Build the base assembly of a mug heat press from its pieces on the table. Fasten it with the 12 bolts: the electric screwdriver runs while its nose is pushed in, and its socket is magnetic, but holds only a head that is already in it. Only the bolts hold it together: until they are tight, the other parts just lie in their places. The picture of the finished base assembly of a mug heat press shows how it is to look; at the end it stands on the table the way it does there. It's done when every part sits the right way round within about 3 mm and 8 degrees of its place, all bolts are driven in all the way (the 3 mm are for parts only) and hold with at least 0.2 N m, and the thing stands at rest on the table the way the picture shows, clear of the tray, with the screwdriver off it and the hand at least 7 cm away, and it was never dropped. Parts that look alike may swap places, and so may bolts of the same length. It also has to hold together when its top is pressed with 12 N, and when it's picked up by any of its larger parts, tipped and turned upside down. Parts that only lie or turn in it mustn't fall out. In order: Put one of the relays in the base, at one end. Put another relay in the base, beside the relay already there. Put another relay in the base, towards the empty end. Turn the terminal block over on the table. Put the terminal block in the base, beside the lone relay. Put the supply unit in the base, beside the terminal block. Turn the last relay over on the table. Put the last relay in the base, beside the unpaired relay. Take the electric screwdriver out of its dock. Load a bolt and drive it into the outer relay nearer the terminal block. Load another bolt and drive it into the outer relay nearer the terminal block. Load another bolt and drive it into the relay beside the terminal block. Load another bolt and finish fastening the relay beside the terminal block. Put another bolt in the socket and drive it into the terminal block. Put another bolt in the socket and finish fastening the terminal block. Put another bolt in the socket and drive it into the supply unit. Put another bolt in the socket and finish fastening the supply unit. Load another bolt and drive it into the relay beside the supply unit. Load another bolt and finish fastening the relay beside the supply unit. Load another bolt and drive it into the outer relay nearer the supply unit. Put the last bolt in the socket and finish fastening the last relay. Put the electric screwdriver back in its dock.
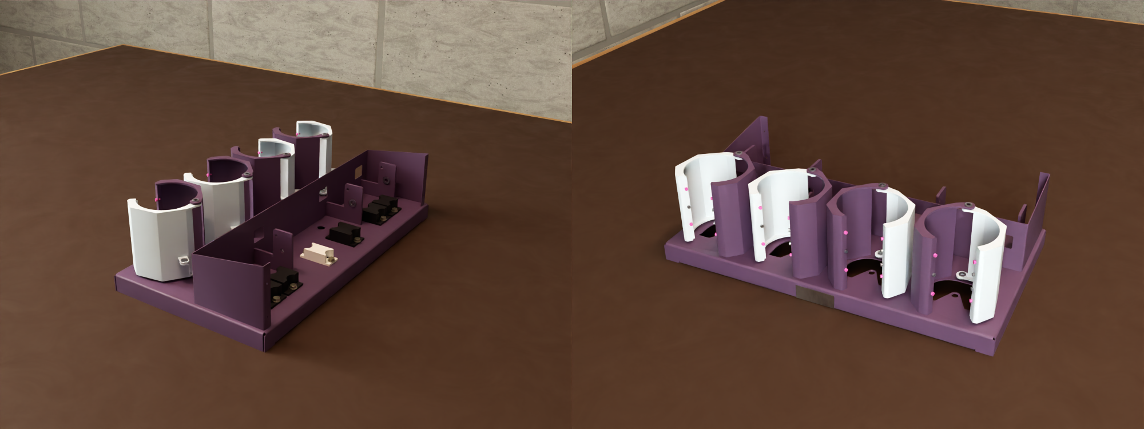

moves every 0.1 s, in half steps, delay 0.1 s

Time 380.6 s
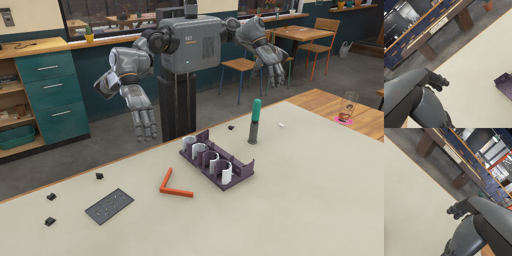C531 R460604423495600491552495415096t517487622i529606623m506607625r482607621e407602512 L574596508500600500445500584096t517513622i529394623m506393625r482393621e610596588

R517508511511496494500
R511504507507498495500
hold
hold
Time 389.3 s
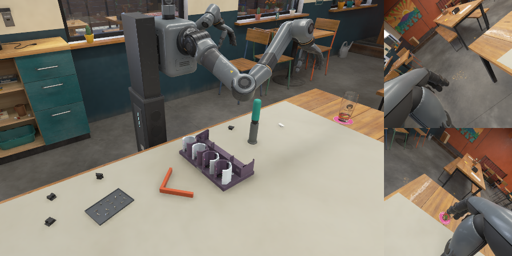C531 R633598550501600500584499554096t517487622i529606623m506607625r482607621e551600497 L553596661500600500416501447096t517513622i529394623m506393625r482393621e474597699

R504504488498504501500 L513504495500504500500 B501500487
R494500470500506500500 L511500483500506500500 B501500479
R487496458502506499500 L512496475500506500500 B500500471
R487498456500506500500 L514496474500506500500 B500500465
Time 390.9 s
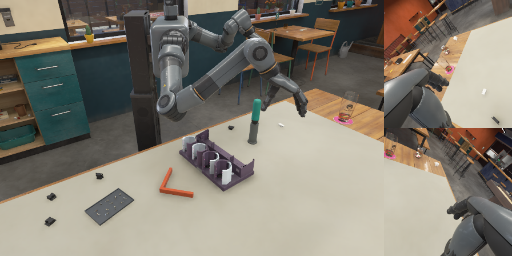C531 R569599442500600500599500483096t517487622i529606623m506607625r482607621e479604463 L584596579500600500401500517096t517513622i529394623m506393625r482393621e544595663

R490500495 L499500492 B500500415
R492498496 L499498496500502500500 B500500415
L499498498 B500500414
R498498501500502500500 B500500415
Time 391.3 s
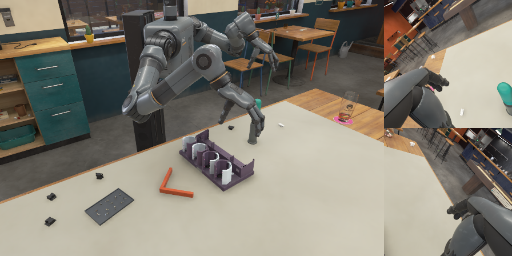C531 R529599418500600500591500458096t517487622i529606623m506607625r482607621e448604462 L579596546500600500410500543096t517513622i529394623m506393625r482393621e562595638

R501500502 L499500503 B500500417
R505500502500500500500 L500500506 B500500419
R510498503500498500500 L503500508500498500500 B500500422
R514498504 L505500509 B500500425
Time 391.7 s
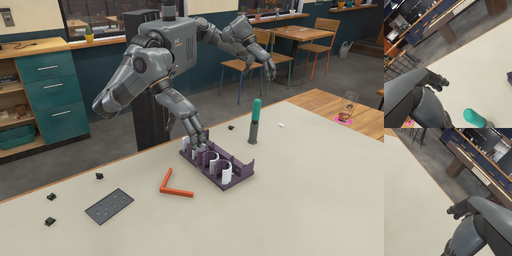C531 R487599407500600500577500436096t517487622i529606623m506607625r482607621e419604469 L567596519500600500423500564096t517513622i529394623m506393625r482393621e573595612

R516500503500496500500 L506500511500496500500 B500500429
R518500502 L508500512 B500500433
R522500501498496501500 L508498512498496501500 B500500437
R524500502498496501500 L511500513 B500500442
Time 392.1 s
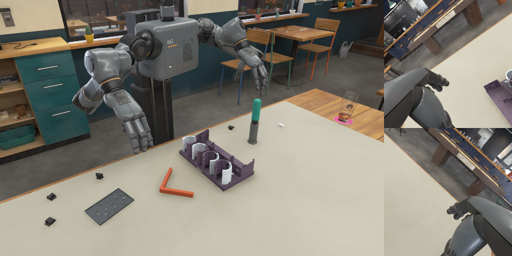C531 R450599405500600500562500422096t517487622i529606623m506607625r482607621e393603483 L552596498500600500438500578096t517513622i529394623m506393625r482393621e578595584

R526498502500496500500 L513500514500496500500 B500500448
R531498498500496500500 L514500516500494500500 B500500454
R532498495500494500500 L517500517500494500500 B500500460
R532500495500494500500 L519500517500496500500e510496518 B500500466
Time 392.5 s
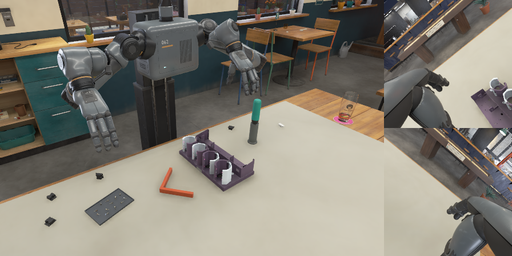C531 R433599407500600500554500416096t517487622i529606623m506607625r482607621e383603489 L543596489500600500446500584096t517513622i529394623m506393625r482393621e578596572

R535500496500494500500 L519500517500496500500 B500500473
R537500496500494500500 L520500516500494500500 B500500480
R538498493500494500500 L520500516500494500500 B500500487
R538498493500494500500 L520500516500494500500 B500500493
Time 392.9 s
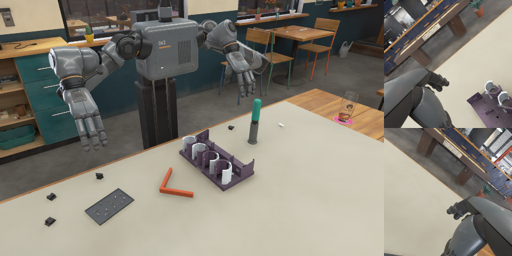C531 R427599408500600500552500414096t517487622i529606623m506607625r482607621e377601493 L540596486500600500449500586096t517513622i529394623m506393625r482393621e579596566

R536498494500494500500 L519500517500494500500
R530500496 L516500516500494500500
R520500497499498498500 L512500511
R512500498 L506500506502498499500
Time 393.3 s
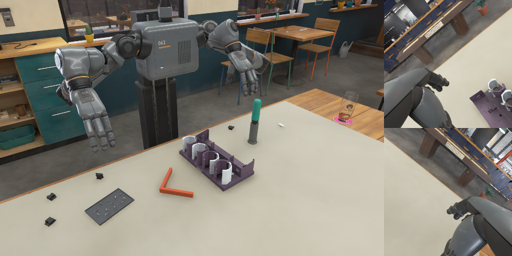C531 R433598407500600500554501416096t517487622i529606623m506607625r482607621e378600490 L543596489499600499446500584096t517513622i529394623m506393625r482393621e580597568

R504500501500498500500
hold
L500500500
R500500500
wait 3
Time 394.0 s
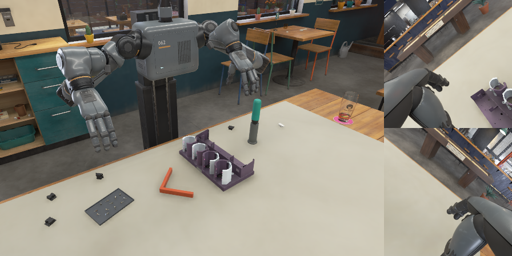C531 R434598407500600500555500416096t517487622i529606623m506607625r482607621e379600489 L544596490500600500446500584096t517513622i529394623m506393625r482393621e581596569

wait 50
Rr500495501
Rr502473499
Rr505441478
Rr504441453
Rr502464448
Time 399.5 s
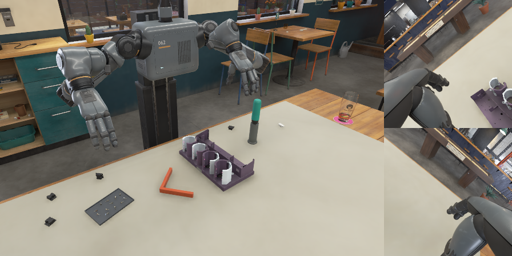C531 R434598407500600500555500416096t517487622i529606623m506607625r485576619e379600489 L544596490500600500446500584096t517513622i529394623m506393625r482393621e581596569

hold
hold
hold
hold
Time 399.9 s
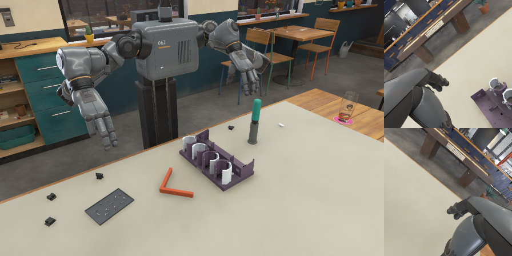C531 R434598407500600500555500416096t517487622i529606623m506607625r487540568e379600489 L544596490500600500446500584096t517513622i529394623m506393625r482393621e581596569

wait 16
R498500501t500503501i500498501m500497500
R489502504500498500500t500508502i499492501m500492500
R477508508500496500500t500512502i499489501m500488500
R458518513500494500500t500510501i499488500m500488500
R443530518500490500500t500511500i499489500m500488500
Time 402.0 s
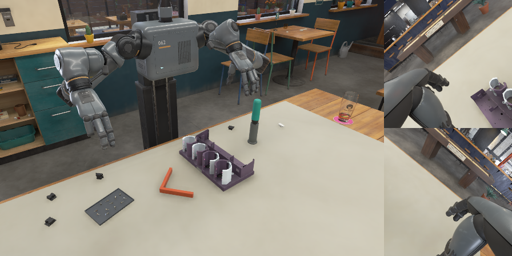C531 R431599408500600500556500417088t517494624i528598625m506600625r487540567e378601491 L544596490500600500446500584096t517513622i529394623m506393625r482393621e581596569

R429544522500486500500t500510499i499488500m500488500
R420554526500486500500t500510500i499488500m500488500
R416560527500486500500t500511500i499488500m500488500
R416564527501484502500t500512500i499488500m500488500
